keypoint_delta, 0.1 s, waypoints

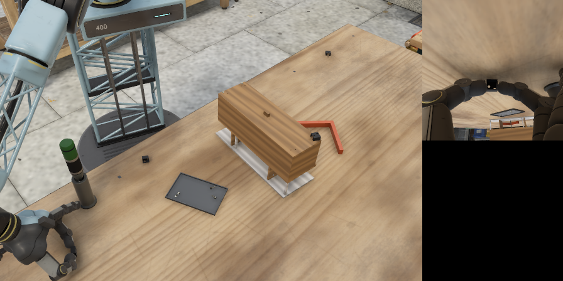R -335 859 485, 45 87 20, -30 -7 95, 16, tips 0 -21 158, 30 116 164, 0 18 160, -30 116 164. Base. Camera 1638, 0 71 71, 100 0 0

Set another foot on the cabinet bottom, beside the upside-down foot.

R506442503498500505500501496t500501499i500500500m500499500r500500500 B500500500
